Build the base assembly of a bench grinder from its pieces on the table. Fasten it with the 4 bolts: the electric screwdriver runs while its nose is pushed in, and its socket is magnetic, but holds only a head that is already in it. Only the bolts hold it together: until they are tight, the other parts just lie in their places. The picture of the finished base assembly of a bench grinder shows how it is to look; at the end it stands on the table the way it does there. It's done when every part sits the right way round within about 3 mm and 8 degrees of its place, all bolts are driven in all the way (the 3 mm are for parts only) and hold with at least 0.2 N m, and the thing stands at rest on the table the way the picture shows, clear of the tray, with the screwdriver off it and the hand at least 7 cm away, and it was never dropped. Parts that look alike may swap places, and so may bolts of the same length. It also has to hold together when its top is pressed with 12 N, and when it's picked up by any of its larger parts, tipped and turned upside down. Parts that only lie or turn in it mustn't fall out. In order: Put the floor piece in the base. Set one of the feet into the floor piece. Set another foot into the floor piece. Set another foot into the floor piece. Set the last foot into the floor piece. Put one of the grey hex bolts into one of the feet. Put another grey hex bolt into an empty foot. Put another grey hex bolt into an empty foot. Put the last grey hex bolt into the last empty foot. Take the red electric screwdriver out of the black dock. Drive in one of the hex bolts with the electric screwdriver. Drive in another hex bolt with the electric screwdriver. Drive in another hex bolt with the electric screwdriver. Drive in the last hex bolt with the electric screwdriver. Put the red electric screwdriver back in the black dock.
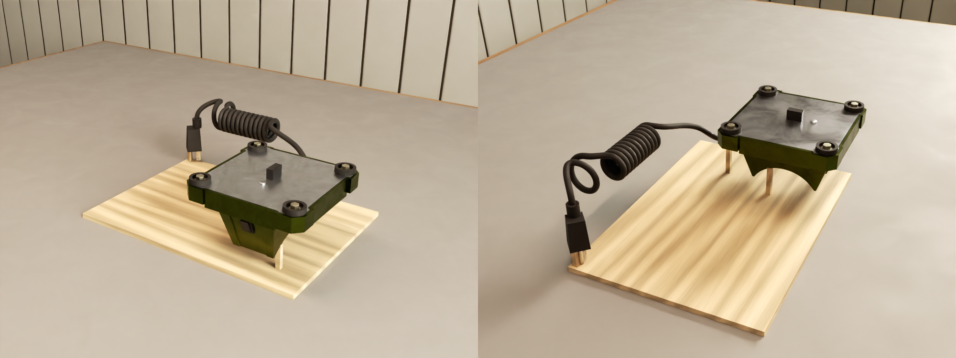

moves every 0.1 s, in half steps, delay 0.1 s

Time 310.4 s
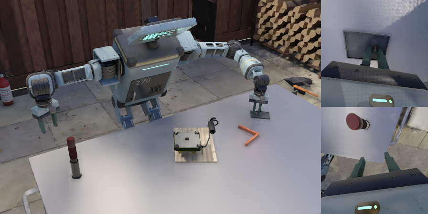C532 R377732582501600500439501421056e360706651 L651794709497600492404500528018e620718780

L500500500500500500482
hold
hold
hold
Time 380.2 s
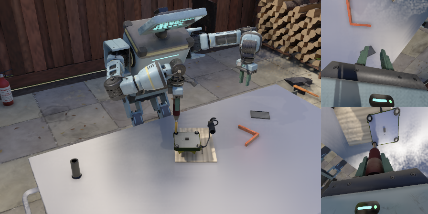C532 R523732627501600499502499400036e450702624 L620730685500600500441500580034e637687760

R500502500
R503500499
hold
hold
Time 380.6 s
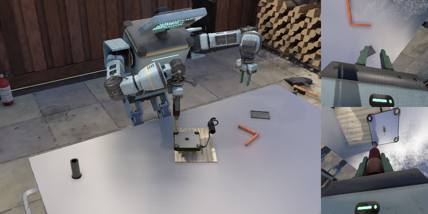C532 R523732627500600500502500400036e450702624 L619730685500600500441500580034e637687760

hold
hold
Re511536504
hold
hold
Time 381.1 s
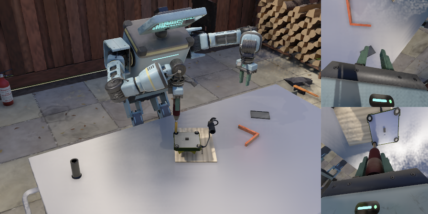C532 R523732627500600500502500400036e451705624 L620730685500600500441500580034e637687760

hold
hold
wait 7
R500504500
R500506500
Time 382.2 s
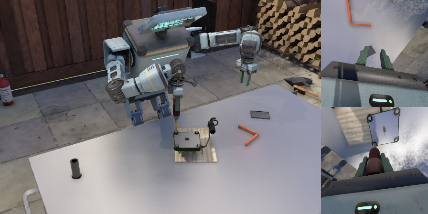C532 R523732627500600500502500400036e452706625 L619730685500600500441500580034e637686760

R500508500
hold
R500508500
hold
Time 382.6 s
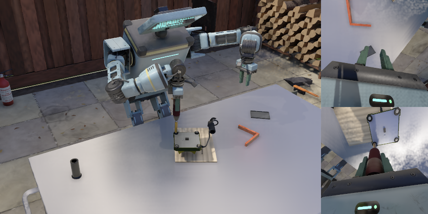C532 R523733627500600500502500400036e452707625 L619730686500600500441500580034e637686760

R500508500
R500508500
R501510498
hold
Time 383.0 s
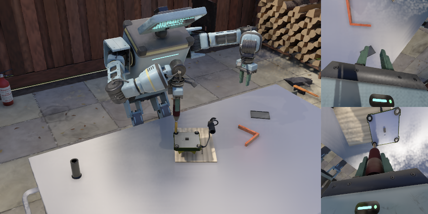C532 R523733627500600499502499400036e451707625 L619730686500600500441500580034e637686760

hold
R500508500
R500510500
hold
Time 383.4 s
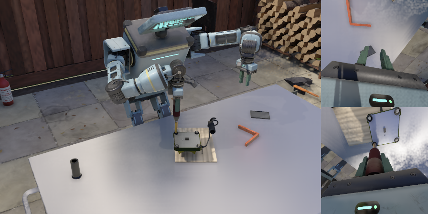C532 R523734627500600500502500400036e451707625 L619730686500600500441500580034e637686760

hold
hold
R500510500
hold
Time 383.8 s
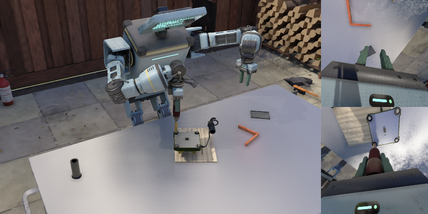C532 R523734627500600500503500400036e451707625 L619730686500600500441500580034e637686760

hold
hold
R501510498
hold
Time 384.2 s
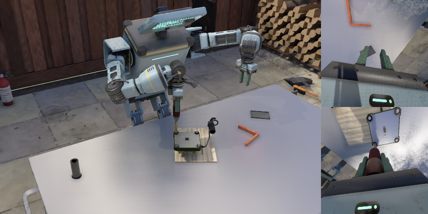C532 R523734627500600499503499400036e451707625 L619730686500600500441500580034e637686760

R500510500
hold
hold
R501510498
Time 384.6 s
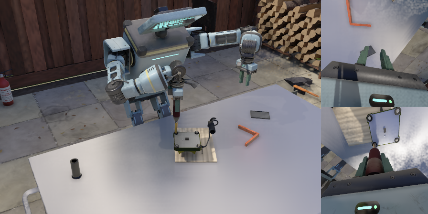C532 R523734627500600499503499400036e451707625 L619730686500600500441500580034e637686760

hold
R500510500
hold
hold
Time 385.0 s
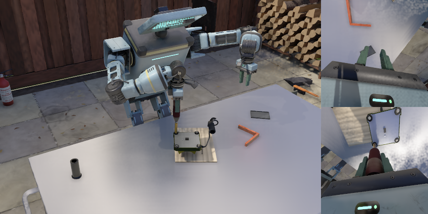C532 R523735627500600499503499400036e451708625 L619730686500600500441500580034e637686760

R500510500
hold
hold
hold
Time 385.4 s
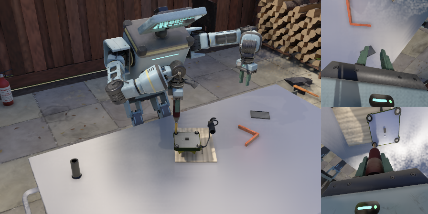C532 R523735627500600499503499400036e451708625 L619730686500600500441500580034e637686760

hold
hold
hold
Re513546505
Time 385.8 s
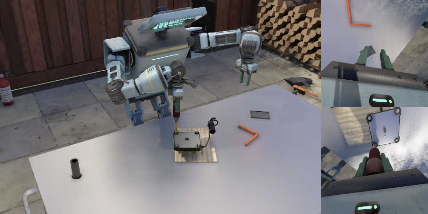C532 R523735627500600499503499400036e451708625 L619730686500600500441500580034e637686760

hold
hold
hold
hold
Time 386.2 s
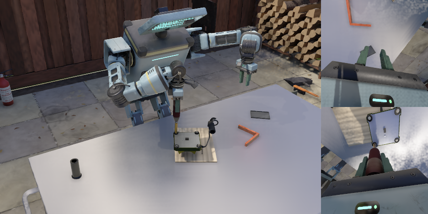C532 R523735627500600499502499400036e453713625 L619730686500600500441500581034e637687760

hold
hold
hold
hold
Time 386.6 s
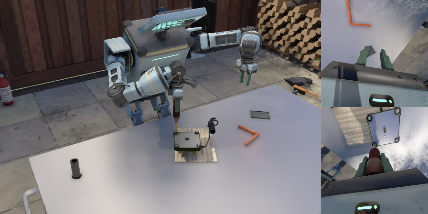C532 R523735627500600499502499400036e453713625 L619730686500600500441500580034e637687760

hold
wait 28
R500498500
R500478500e499476497
R517468499500508500500e509454496
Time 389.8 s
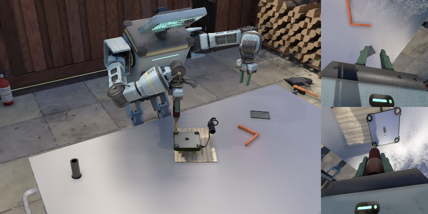C532 R523734627500600499502499400036e453712625 L619730686500600500441500580034e637687760

R543464498500520500500e531438500
R568472496502534501500e552432506
R586480493500548500500e565426513
R589488490498552499500e569430520
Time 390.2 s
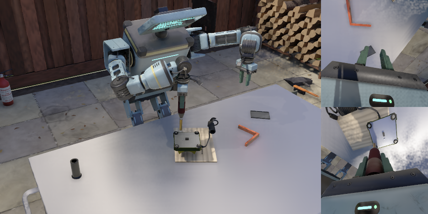C532 R534728626499600500483500401036e464696626 L619730686500600500441500580034e637687760

R584488492498550499500e570436528
R569488494499540497500e559456526
R546492497499528497500
R524496498500516500500
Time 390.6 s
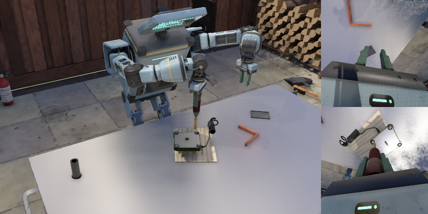C532 R550726625500600500454500411036e474687631 L620730685500600500441500580034e637687760

R510494499
hold
hold
hold
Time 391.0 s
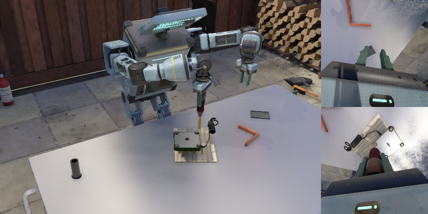C532 R553726625500600500448500415036e478687632 L619730685500600500441500581034e637687760

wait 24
R499500502
R494508506
R490518508
R490520508
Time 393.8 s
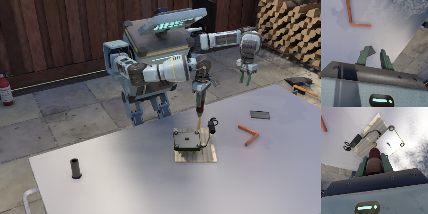C532 R552727626500600500448500415036e477688632 L620730685500600500441500580034e637687760

R494516506
R497508501
R500504500
R500502500
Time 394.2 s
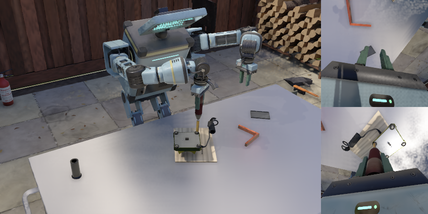C532 R551731626500600500448500415036e475690631 L620730685500600500441500580034e637687760

R499502502
R497500501
R497500501
R496500500
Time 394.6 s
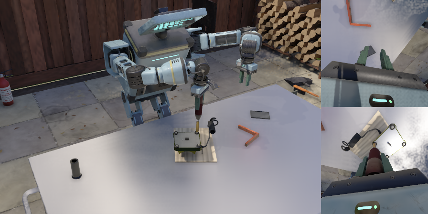C532 R551731626500600500448500415036e475690631 L620730685500600500441500580034e637687760

hold
R496500500
R495502501500500500500
hold
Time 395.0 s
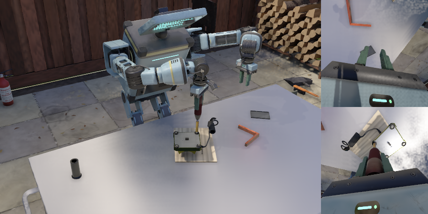C532 R550731626501600500448500415036e474691630 L620730685500600500441500580034e637687760

R495502501
hold
hold
hold
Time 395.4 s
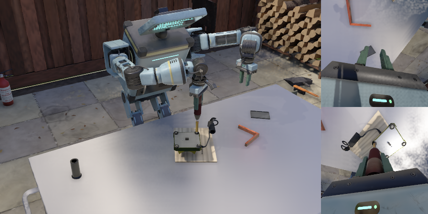C532 R550731627502600500448501415036e473691630 L620730685500600500441500580034e637687760

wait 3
R498500499
R500500500501496503500
R500500500501484503500
R499500502501470503500
R499500502501464503500
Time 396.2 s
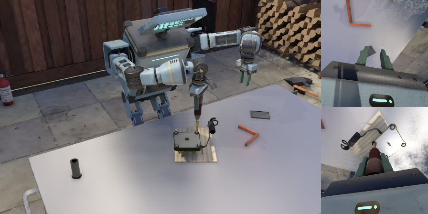C532 R550731626501600500455501411036e473691630 L620730685500600500441500580034e637687760

R499500502501464503500
R497498501501464503500
R497500501501462503500
R497500501501464503500
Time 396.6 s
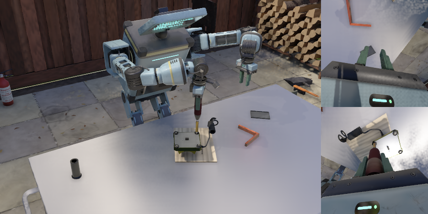C532 R550731627501600500478500402036e474692630 L620730685500600500441500580034e637687760

R499498502501464503500
R499498502499464502500
R499498502499464502500
R497498501501464503500
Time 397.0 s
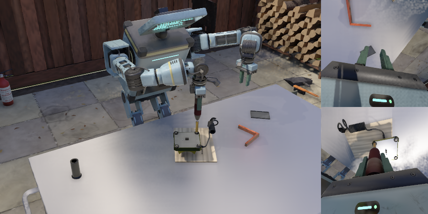C532 R550732627501600500506500400036e474692630 L620730685500600500441500580034e637687760

R497498501501464503500
R497500501499464502500
R497500501499464502500
R499500502501464503500
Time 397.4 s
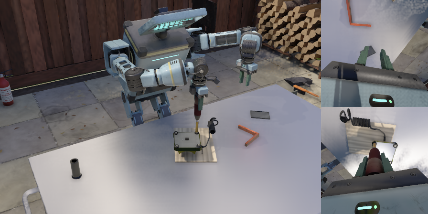C532 R550732627501600500533500406036e474693630 L620730685500600500441500580034e637687760

R499502502501464503500
R499502502501464503500
R497500501501466503500
R499500502501482503500
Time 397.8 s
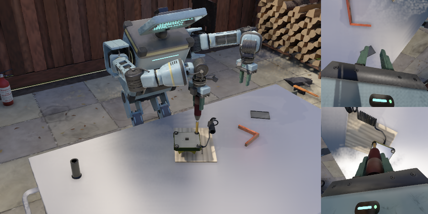C532 R550732627501600500558499419036e474694630 L620730685500600500441500580034e637687760

R502500501
R503500499
R503500499
R504498500500498500500
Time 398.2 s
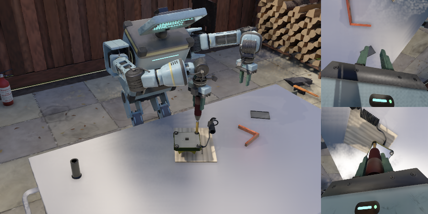C532 R550732627500600500565500424036e475694630 L619730685500600500441500580034e637687760

hold
hold
hold
R500500500
hold
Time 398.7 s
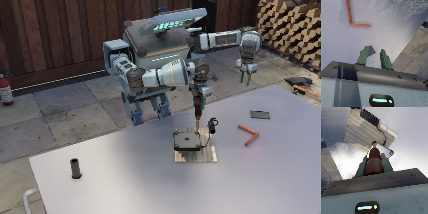C532 R551732627499600500565501424036e476694631 L619730685500600500441500581034e637687760

R499500502
hold
R500500500
hold
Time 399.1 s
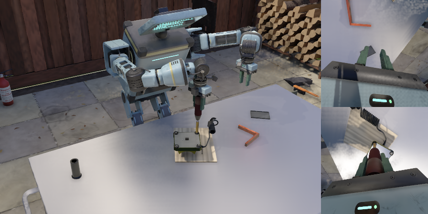C532 R550732627500600500565500424036e475694630 L619730685500600500441500581034e637687760

Re528594512
hold
R498504499
R498502499
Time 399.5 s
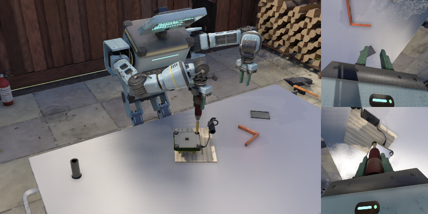C532 R551732627500600500565500424036e479706632 L620730685500600500441500580034e637687760

hold
hold
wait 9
R502502501
R502504501
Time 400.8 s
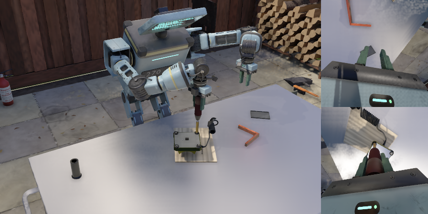C532 R550732627500600500565500424036e479706632 L619730685500600500441500580034e637687760

R502508501
hold
R500506500
R500508500
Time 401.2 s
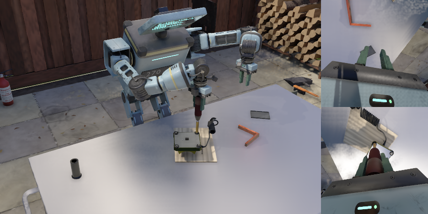C532 R551733627500600500565500424036e479706632 L619730686500600500441500580034e637687760

hold
hold
R502508501
hold
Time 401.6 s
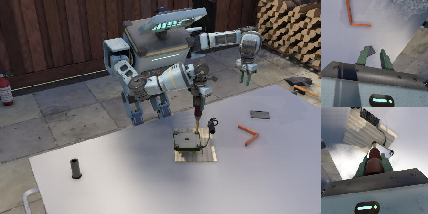C532 R550733627500600500565500424036e479706632 L619730686500600500441500580034e637687760

R500508500
R500508500
hold
R502508501
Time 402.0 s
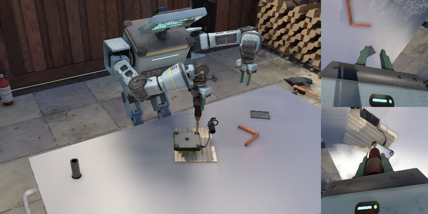C532 R550734627500600500565500424036e479706632 L619730686500600500441500580034e637687760

hold
R500510500
hold
hold
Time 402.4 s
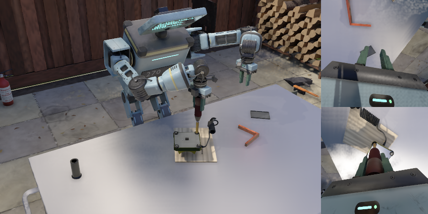C532 R550734627500600499565500424036e479706632 L619730686500600500441500580034e637687760

hold
R502508501
hold
R502510501
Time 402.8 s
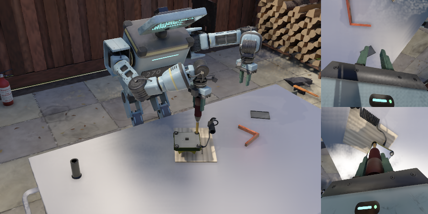C532 R550734627500600499565500424036e478707632 L619730686500600500441500580034e637687760

hold
hold
hold
R500508500
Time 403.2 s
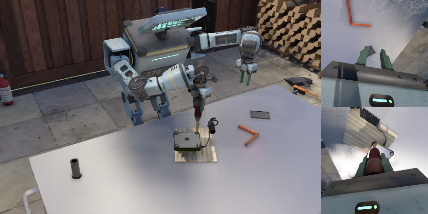C532 R550734627500600499566500424036e479707632 L619730686500600500441500580034e637687760

hold
R500510500
hold
hold
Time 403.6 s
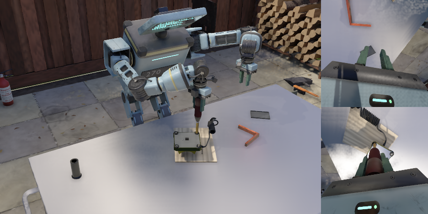C532 R550735627500600500566500424036e478707632 L619730686500600500441500580034e637687760

hold
hold
hold
hold
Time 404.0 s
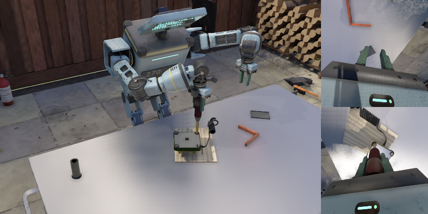C532 R550735627500600500565500424036e478707632 L619730686500600500441500580034e637687760

hold
Re513538513
hold
hold
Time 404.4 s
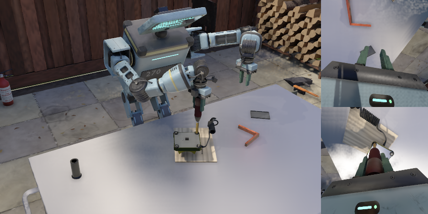C532 R550735627500600499566499424036e480711633 L619730686500600500441500580034e637686760

hold
hold
hold
hold
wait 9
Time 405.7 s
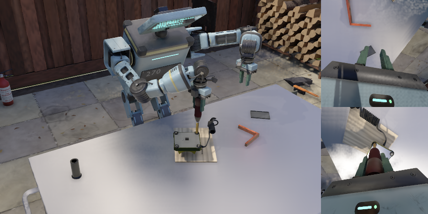C532 R550735627500600500565500424036e480711633 L619730686500600500441500580034e637686760

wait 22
R501500498
R502482492e502480497
R504468474e500456493
R505462440e497432493
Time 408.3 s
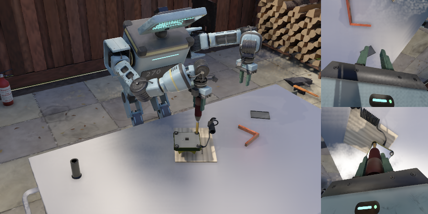C532 R551733626499600502566502425035e480709633 L619730685500600500441500581034e637687760

R505464414e498418499
R501478405e509430508
R501488412
R503492437
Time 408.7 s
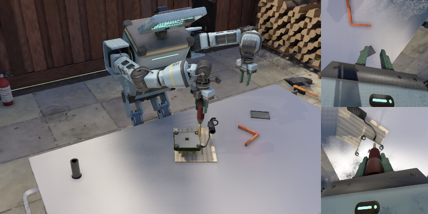C532 R552727608500600501565501424036e481695633 L619730685500600500441500580034e637686760

R502494462
R500494484
hold
hold
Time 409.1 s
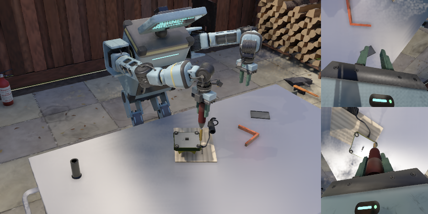C532 R552726601500600500565500424036e486691636 L620730685500600500441500581034e637686760

hold
R500498500
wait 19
R498502496
R491512488
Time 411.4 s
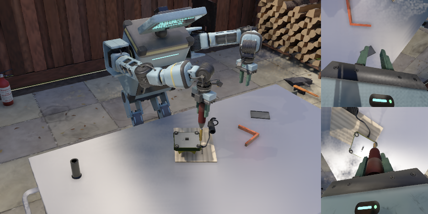C532 R552726601500600500565500424036e486691636 L620730685500600500441500580034e637686760

R488520486
R492520490
R496514495
R498506499
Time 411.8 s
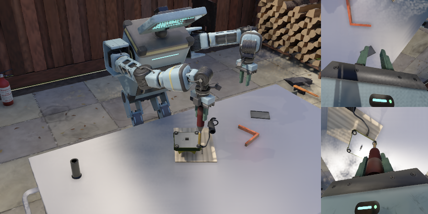C532 R550730599500600500565500424036e485693635 L619730685500600500441500581034e637686760

R500502500
hold
R502502501
R501502503
